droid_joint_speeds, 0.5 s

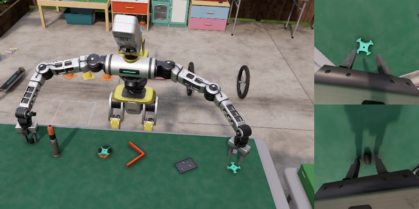R joints 56 78 -79 73 -90 67 -13, 382 -552 22, 0 0 -100, -14 99 0, 42. L joints 77 65 -94 36 -80 77 -70, 423 641 81, 0 0 -100, -64 -77 0, 56. Torso joints 395. Base. Camera 1525 248 1286, -78 -4 -62, -9 99 5

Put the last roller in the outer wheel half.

[0.00, 0.00, 0.00, -0.01, 0.00, 0.00, 0.00, 0.62, -0.01, -0.03, 0.01, -0.07, 0.02, 0.00, -0.03, 0.49, 0.000, 0.000, 0.000, 0.000]
